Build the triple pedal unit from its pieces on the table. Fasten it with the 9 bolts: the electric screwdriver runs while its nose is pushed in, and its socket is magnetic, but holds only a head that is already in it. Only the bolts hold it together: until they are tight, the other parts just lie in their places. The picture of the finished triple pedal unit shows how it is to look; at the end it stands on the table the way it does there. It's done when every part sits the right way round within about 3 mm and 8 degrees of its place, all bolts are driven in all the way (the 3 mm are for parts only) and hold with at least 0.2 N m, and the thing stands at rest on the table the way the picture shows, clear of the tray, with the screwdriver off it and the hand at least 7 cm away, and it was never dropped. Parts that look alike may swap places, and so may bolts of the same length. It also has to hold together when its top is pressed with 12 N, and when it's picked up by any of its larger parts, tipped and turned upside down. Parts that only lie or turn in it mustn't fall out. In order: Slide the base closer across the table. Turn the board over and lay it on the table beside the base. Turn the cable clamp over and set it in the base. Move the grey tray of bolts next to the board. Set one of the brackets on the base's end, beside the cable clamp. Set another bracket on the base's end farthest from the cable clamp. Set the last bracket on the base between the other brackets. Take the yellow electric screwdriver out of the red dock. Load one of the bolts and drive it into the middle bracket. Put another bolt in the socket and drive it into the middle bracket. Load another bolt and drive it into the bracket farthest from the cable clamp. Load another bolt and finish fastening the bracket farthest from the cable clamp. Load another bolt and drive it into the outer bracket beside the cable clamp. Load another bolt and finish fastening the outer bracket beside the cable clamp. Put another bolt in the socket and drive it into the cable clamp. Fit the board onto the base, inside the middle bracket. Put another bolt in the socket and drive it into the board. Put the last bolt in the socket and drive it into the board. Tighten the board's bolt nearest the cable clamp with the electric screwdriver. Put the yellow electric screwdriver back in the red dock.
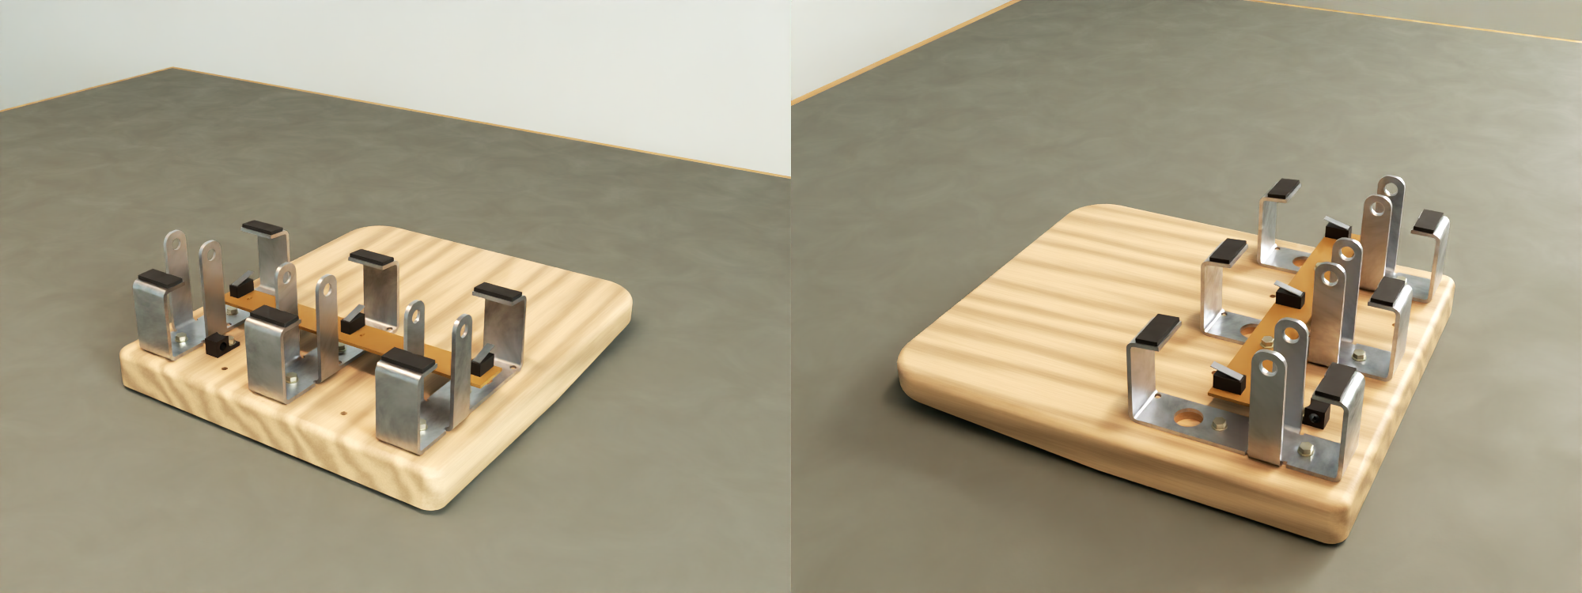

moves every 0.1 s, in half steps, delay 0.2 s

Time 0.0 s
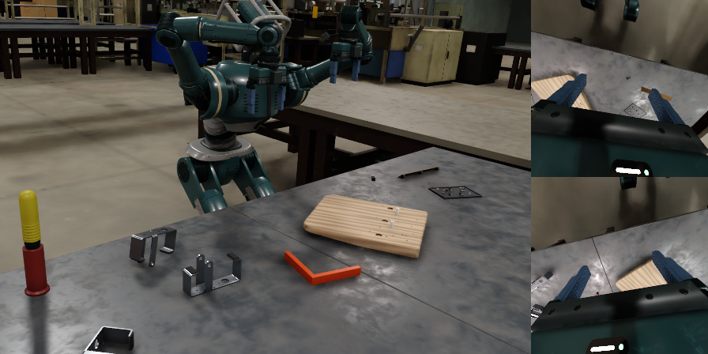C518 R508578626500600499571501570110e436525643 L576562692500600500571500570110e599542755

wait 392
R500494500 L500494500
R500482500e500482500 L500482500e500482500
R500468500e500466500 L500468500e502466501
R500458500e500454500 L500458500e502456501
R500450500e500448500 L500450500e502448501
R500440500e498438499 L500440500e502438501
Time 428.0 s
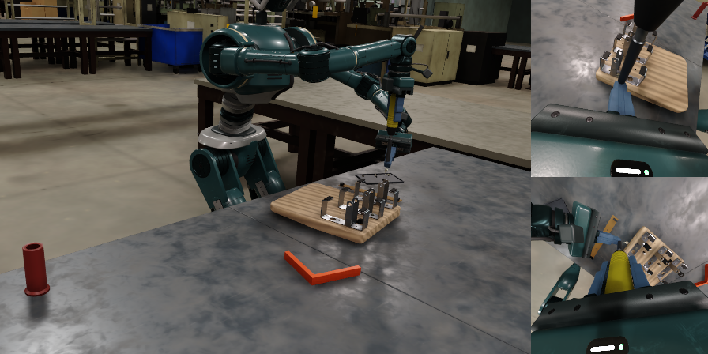C518 R607580632500600498525498403033e541539599 L607617632469551420407500536000e607574747

R501502503
hold
hold
hold
hold
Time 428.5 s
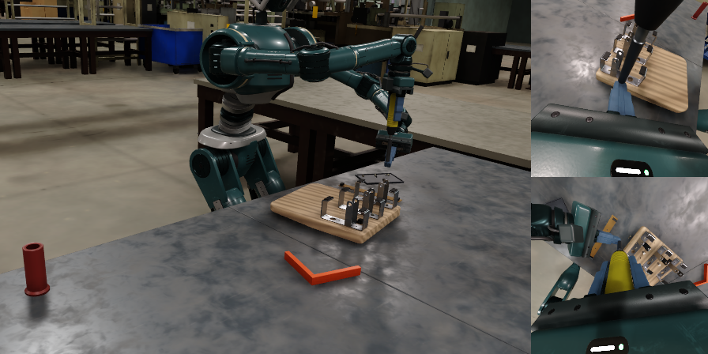C518 R607580632500600498525498403033e541539599 L607616631469551420407500536000e607574747

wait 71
R500498500
R500496500
R500490500
R496482500
R487476499
R466476497
R446478496e465478458 L500502500503500499500
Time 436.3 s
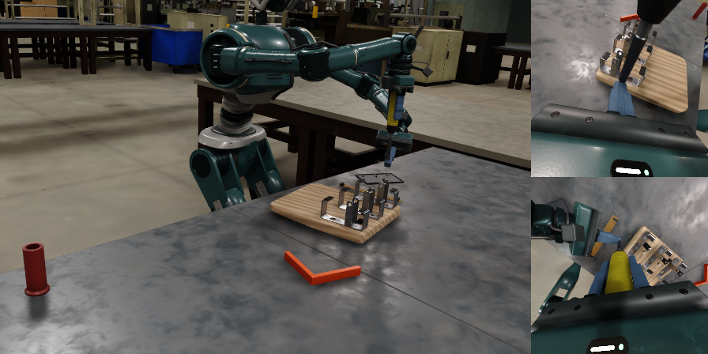C518 R607579632500600498525498403033e540538599 L607616631469551420407500536000e607574747

R422482495502500501500 L498508499509502494500
R406488494503500499500e440486438 L499514494516504489530
R400496493e432480439 L500524493531506482500
R403498492502500501500 L501532491542508475500
R418496495 L501536491547508471500
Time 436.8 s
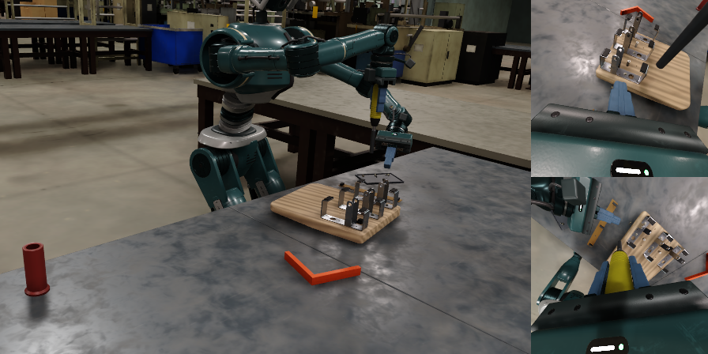C518 R591574631501600499525499403033e530534587 L607618631470557424407501537000e608571744

R438494496502500501500 L504536491553510470500
R466496497 L505536492556512469500
R484498499 L505536492556512472500
L503538495552512474500
L502536497548512477500
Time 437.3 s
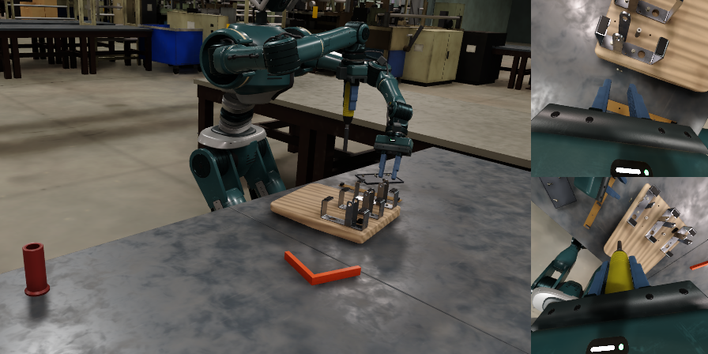C518 R572573629502600500525500403033e518533577 L607627628484590460412506547030e610557722

L502530497537510483500
L502528497524506489500
L501522498513504494500
L500512500
hold
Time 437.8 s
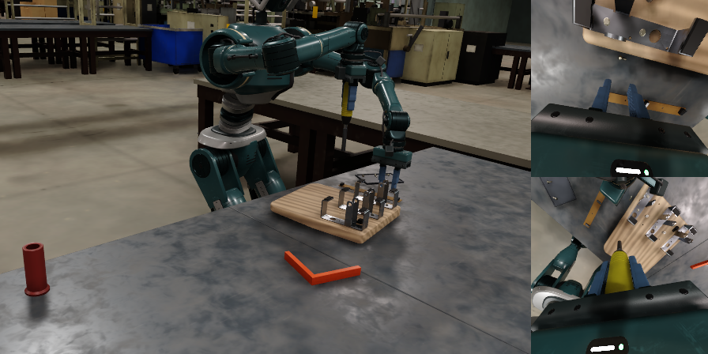C518 R571573630501600500525500403033e517533577 L608636627499600498418501557030e600556698

L500502500
hold
hold
hold
hold
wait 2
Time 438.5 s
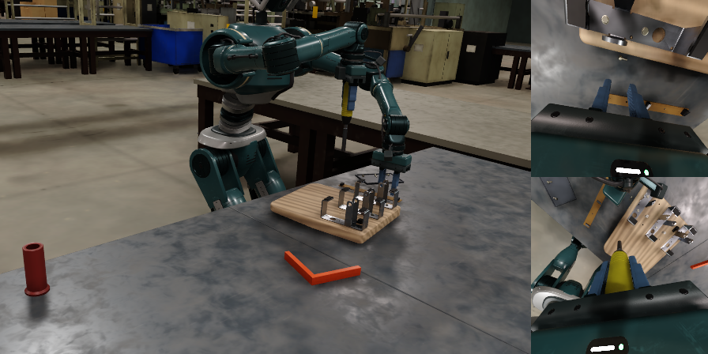C518 R571573630501600500525500403033e517533577 L608638627500600500418500557030e599557696

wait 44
L498500499
L498502496
L494504491
L489510484
L487516475501500498500
L484522473
L485524476
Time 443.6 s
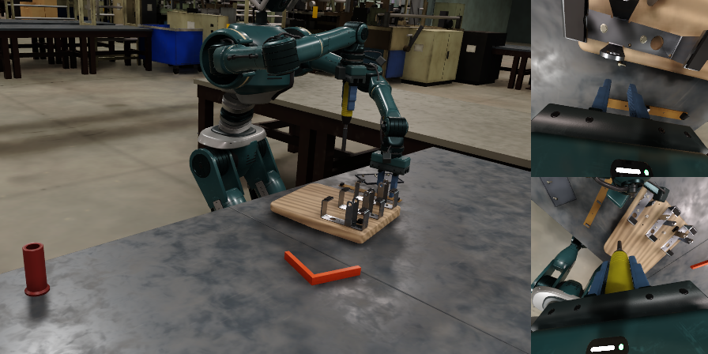C518 R571573630501600500525500403033e517533577 L607639624500600500418500557030e597558694

L489524484
L494522491
L498518496
L499514497
L498510499
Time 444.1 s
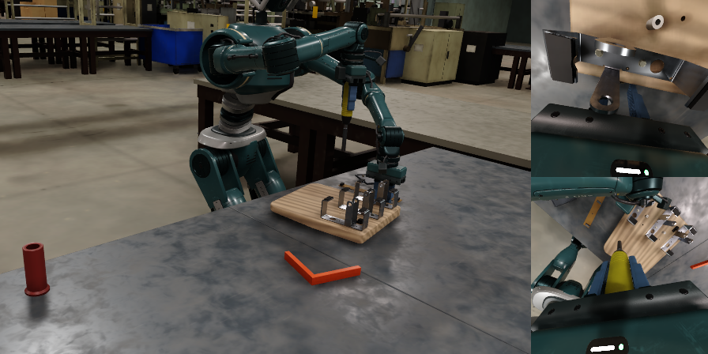C518 R571573630501600500525500403033e517533577 L604646619500600500418500557030e590563688

hold
hold
L500500500500500500470
hold
L500500500
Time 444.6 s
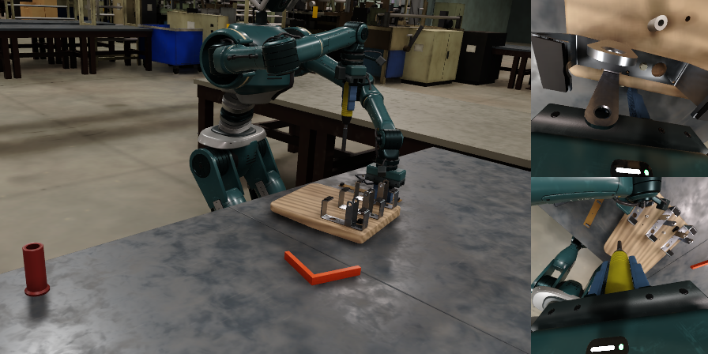C518 R571573630501600500525500403033e517533577 L604647619501600500418500557030e589565687

hold
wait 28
L500498500
L500496500
L502492501
L503484502
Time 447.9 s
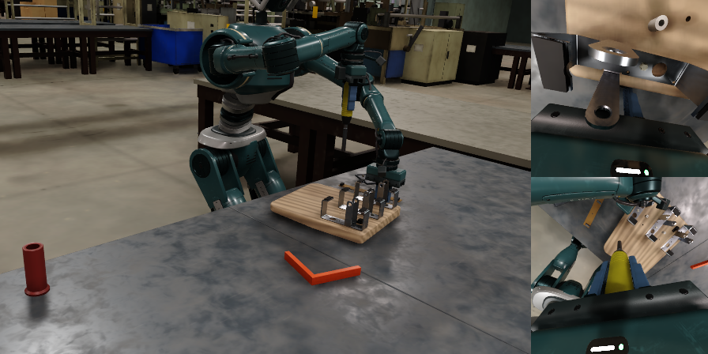C518 R571573630501600500525500403033e517533577 L604647619500600500418500557015e589565687

L505476508
L506472516
L513470528
L515470543
L513476561
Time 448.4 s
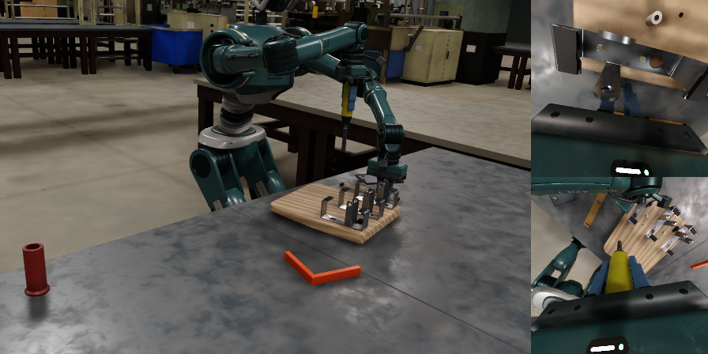C518 R571573630501600500525500403033e517533577 L605642621501600500418501557015e593561690

L509488582
L505496599
L503500606e545470593
R500498500 L501502605
L500506603
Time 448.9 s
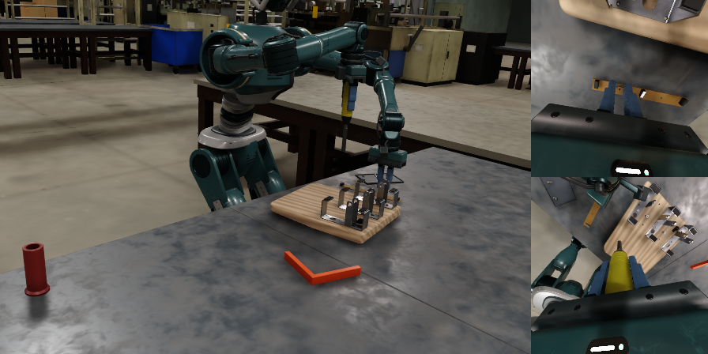C518 R571573630501600500525500403033e517533577 L608638636501600500418501557015e606554708

L501508601
L501506601
L501504598
L501508587
L501514565
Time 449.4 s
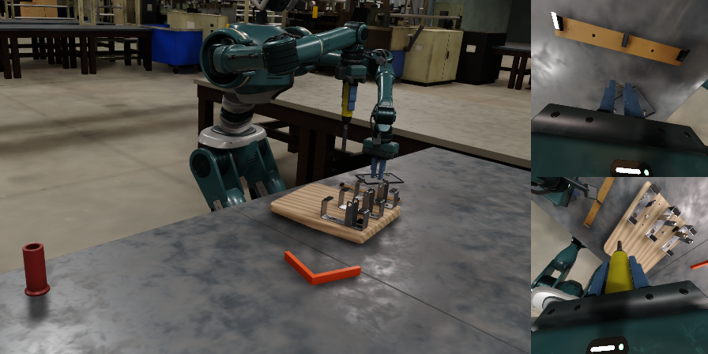C518 R571573630501600500525500403033e517532577 L608639667501600500418501557015e613549733

L498520539
L497520519
L498514506
hold
L500502500
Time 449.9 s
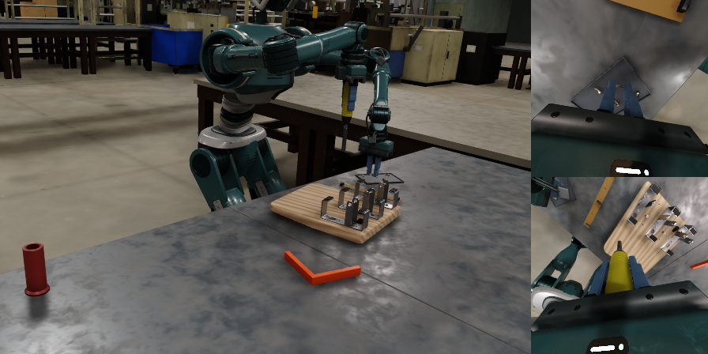C518 R571573630501600500525500403033e517532577 L608642682500600500418500558015e613549746

hold
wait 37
L499502502
L499506502
L499510502
L500514500
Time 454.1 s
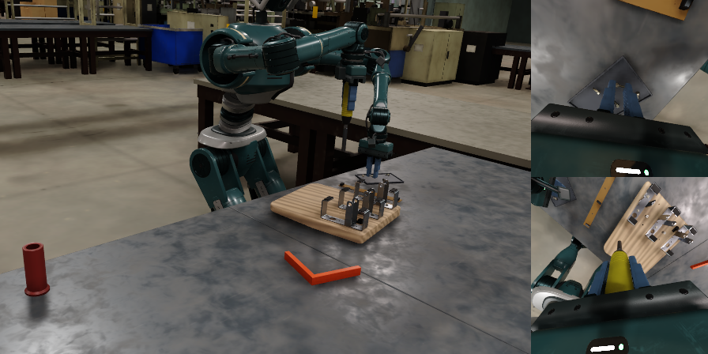C518 R571573630501600500525500403033e517532577 L608644682500600500418500557015e613550746

L500514500
L499510502
hold
hold
L500500500
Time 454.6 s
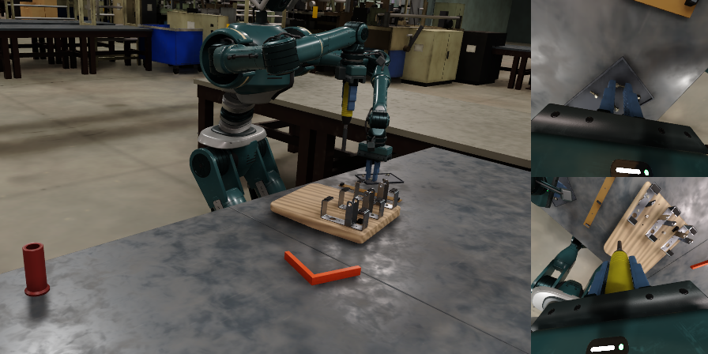C518 R571573630501600500525500403033e517532577 L607647683501600500418500558015e613551745

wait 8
L500500500500500500515
L500500500500500500508
hold
hold
hold
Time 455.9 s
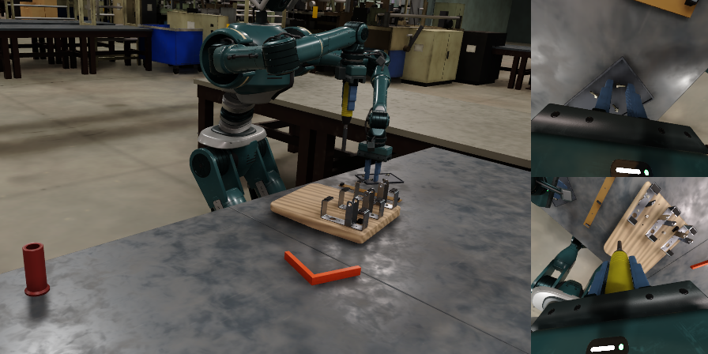C518 R571573630501600500525500403033e517532577 L607647683500600500418500557023e613552745

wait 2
L500498500
L500494500
L500482500500494500500
L499470502500484500487e502480508
Re497494501 L499460502500464500500
L498454503500442500500
L497460501500424500500
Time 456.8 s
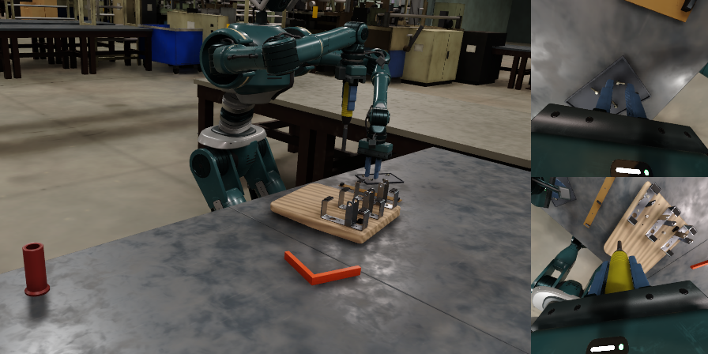C518 R571573630501600500525500403033e517533577 L607643683500600500415500553018e613549746

L496478502500412500500
L494490501500408500500
L494498501500406500500e501502503
Re500500500 L494502501500410500500
L494506501500416500500
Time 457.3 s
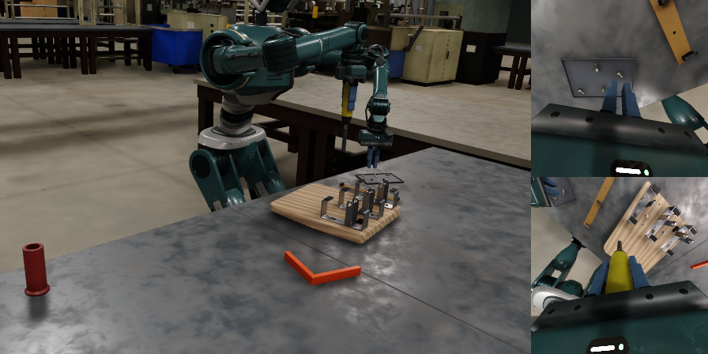C518 R571573630501600500525500403033e517532577 L606635683500600500400500494010e613547750

L494510501500432500500
L494520501500452500500
L498516499500474500500
L498512499500490500500
hold
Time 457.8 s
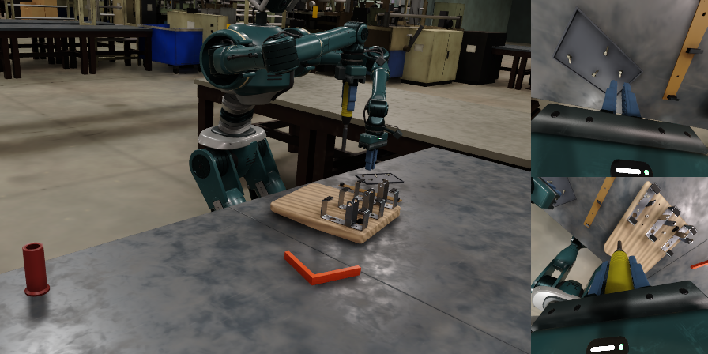C518 R571573630501600500525500403033e517532577 L605637683500600500430500429010e613548749

L500502500500500500500
hold
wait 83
L499504502500498500500
L499510502500496500500
L499520502500494500500
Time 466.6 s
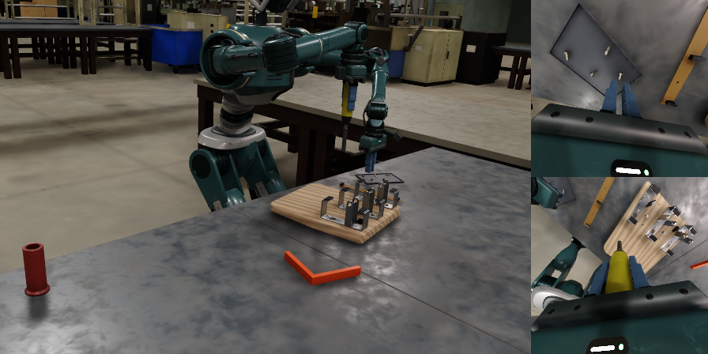C518 R571573630501600500525500403033e517532577 L605639683500600500436500423010e613550749

L500530500500494500500
L500530500
L501524498
L501516498
hold
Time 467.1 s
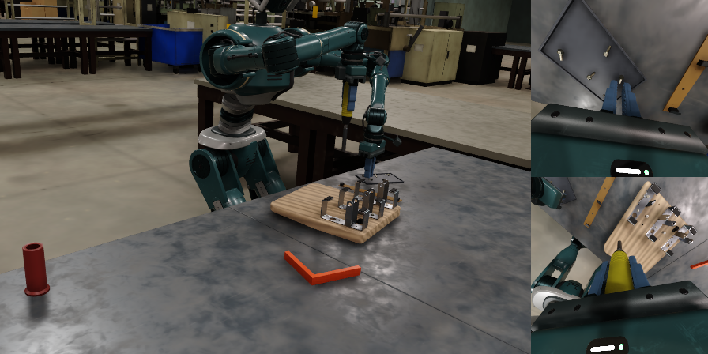C518 R571573630501600500525500403033e517532577 L605645683500600500439500421010e613553748

hold
L500500500500500500490
hold
hold
hold
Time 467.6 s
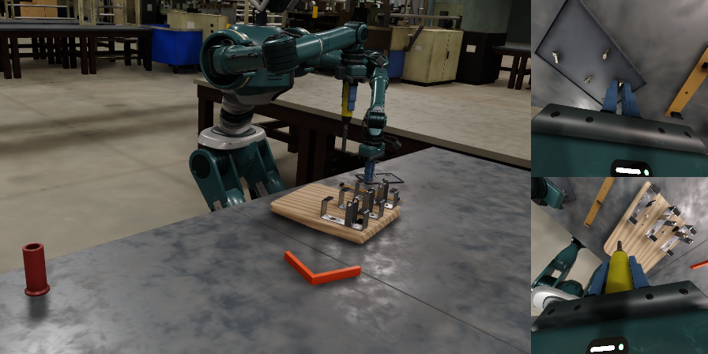C518 R571573630501600500525500403033e517532577 L605647683500600500439500421005e613554747

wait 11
R503498499 L500498500
R509500501 L500494500
R523500501 L499486497497502501500
R547498502 L501474491492506502500
R571496505 L501464477485514505500
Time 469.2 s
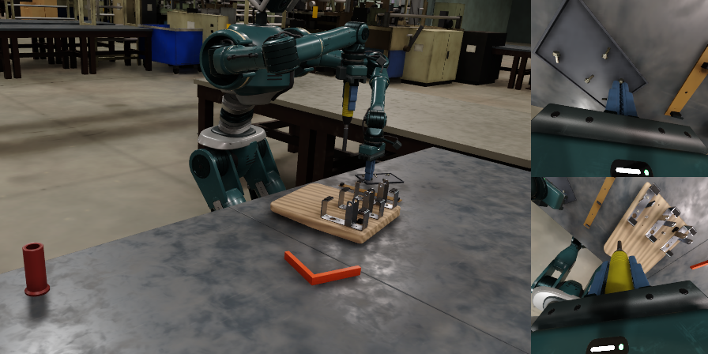C518 R572573629501600500525500403033e518532577 L605646683500600501439500421003e613554747

R591496506 L500462460474526507500
R599498505500500500500 L498466444461536508500
R598500504 L500470433452542507500
R585502505 L500470426447546504500
R562508504 L503468426443546499500
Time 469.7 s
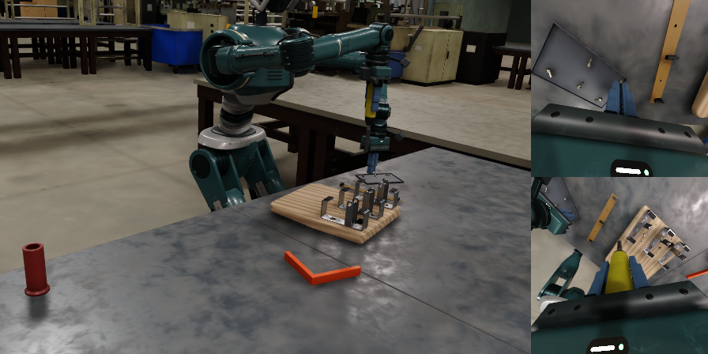C518 R592573630500600500525500403033e530532587 L605638675494598482426483435003e612552752

R537512502 L502468427443544496500
R516510501 L501468429441540493500
R504506500 L499466428438538489500
L501464429438536486500
L501464429438532481500
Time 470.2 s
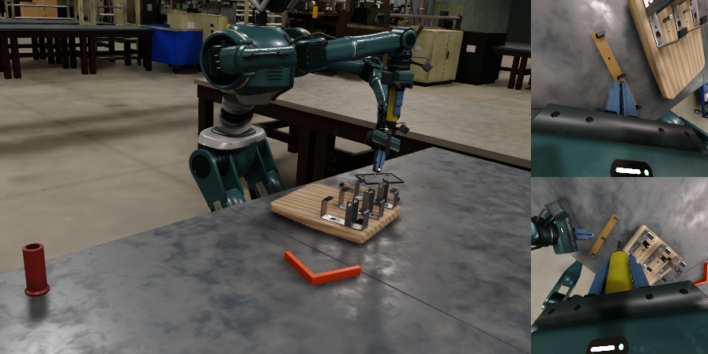C518 R606576631500600500525500403033e539532597 L605629655478578442408463485003e610560757

L501466432436526478500
L501466436438522479500
L501470446445518479500
L501474458456512483500
L500484474473506490500
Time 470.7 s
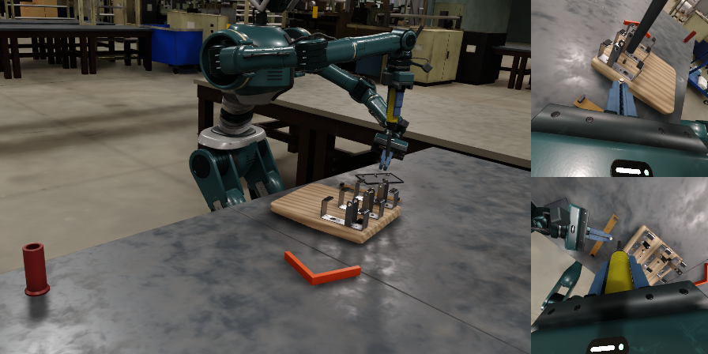C518 R606576631501600500525500403033e539533597 L606620637468540414405483528003e603581754

L500492486487502494500
L500496496495500497500
hold
hold
hold
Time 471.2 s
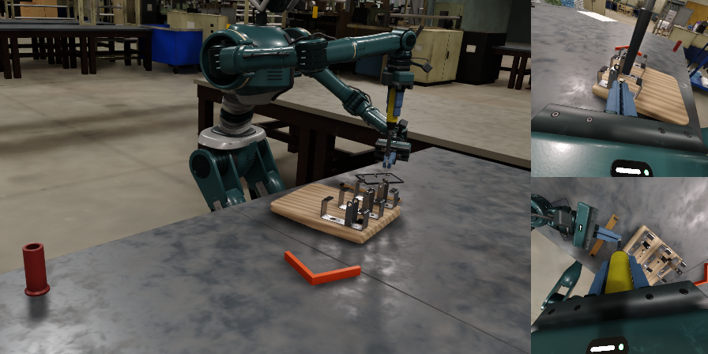C518 R606576631501600500525500403033e539533597 L606617630466523409406499535003e598591748

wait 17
R500500500
R502504501
R503510502
R503512502
R503512499 L500498500
R501508498
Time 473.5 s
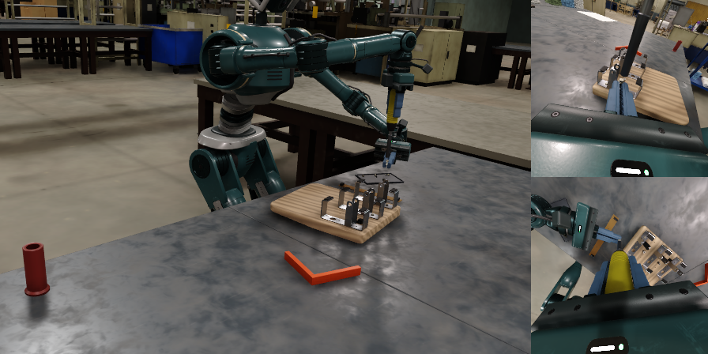C518 R607577631501600500525500403033e539533597 L606617631466523409406499535003e598591749

R500506500
R502504501
hold
R498504503
R495504504
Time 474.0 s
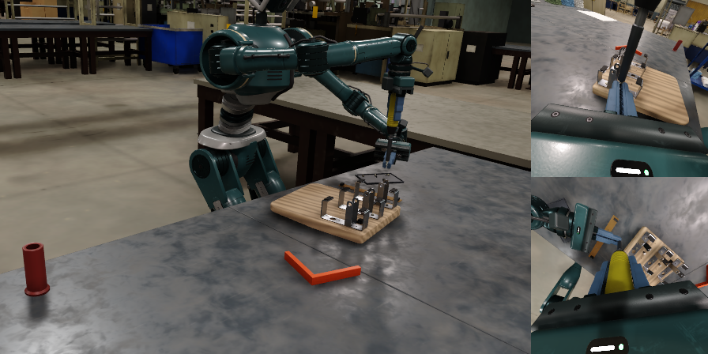C518 R607579631501600500525500403033e539534598 L606617631466524409406499535003e598591749

R493502500
R495502497
R498504496
R501506498
R502508501
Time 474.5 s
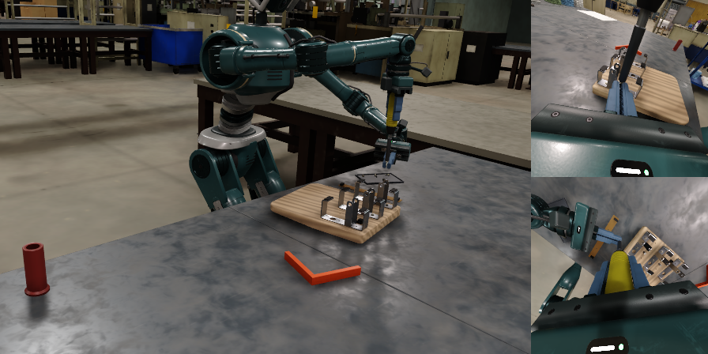C518 R606579632501600500525500403033e539534597 L606617631466524409406499535003e598591749

R502512504
R501514506
R500514504
R499510502
R499504502
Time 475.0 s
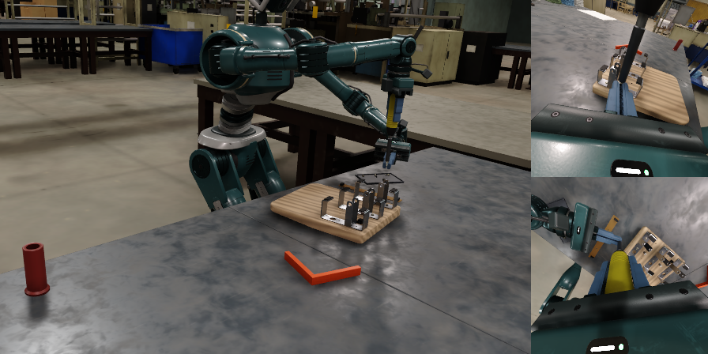C518 R607581632501600500525500403033e539535598 L606617631466524409406499535003e598590749

R499498502 L499496497497500501500
R498496499
hold
R499502502
hold
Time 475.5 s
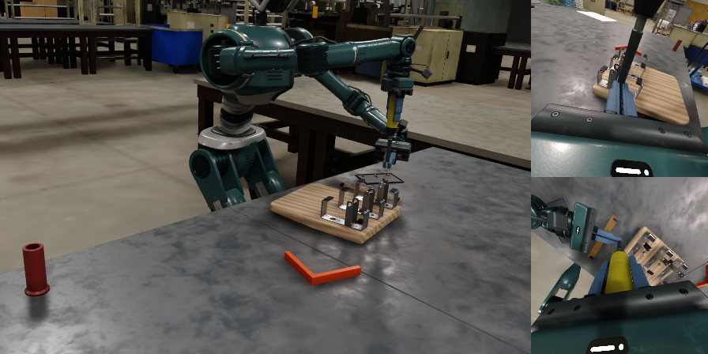C518 R607580632501600499525499403033e539535597 L606617630465523409406499535003e598591748

hold
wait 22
L500498500500500500514
L500498500500500500507
hold
hold
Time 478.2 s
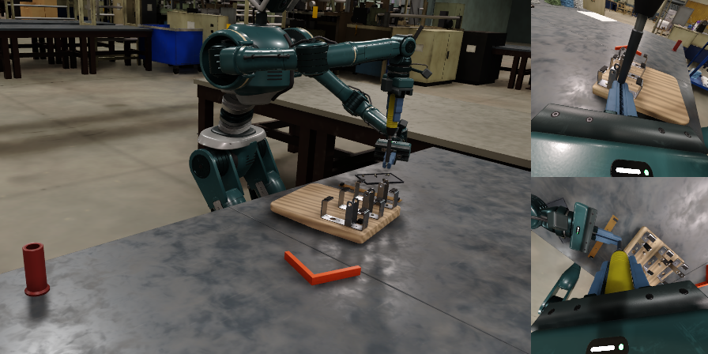C518 R607580632501600499525499403033e539535597 L606617631465523409406499535003e598591748

hold
hold
L501498503
R498498499 L502496511498500499500
R494498494 L506496520500502493500
R484498477 L510500535503506481500
